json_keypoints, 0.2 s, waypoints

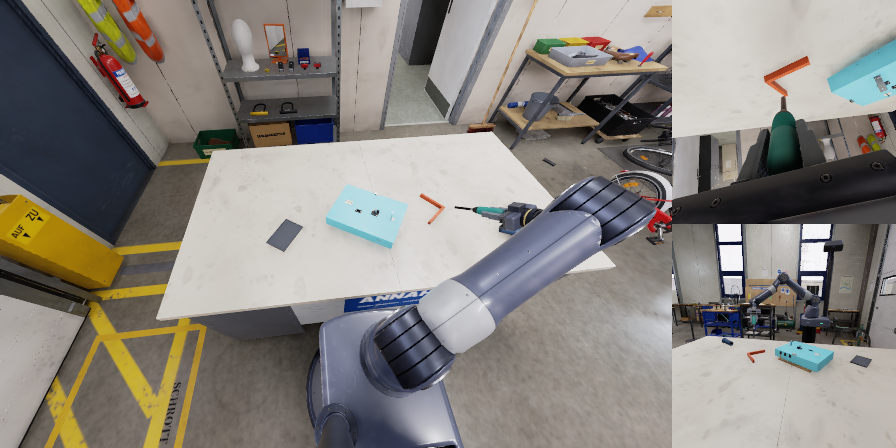R 470 -466 205, 74 27 -62, -38 92 -6, 31. Base. Head -6 54. Camera 14 144 843, 59 -6 -81, -10 -99 0
{"arm": {"points": [381.6, -498.3, 279.6, 479.9, -489.7, 206.8, 460.6, -443.1, 203.8]}, "base": [0.0, 0.0, 0.000], "head": [-0.103, 0.941]}

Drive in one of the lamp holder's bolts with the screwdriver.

{"arm": {"points": [405.7, -463.5, 311.6, 498.0, -442.9, 235.1, 477.7, -408.1, 230.7]}}
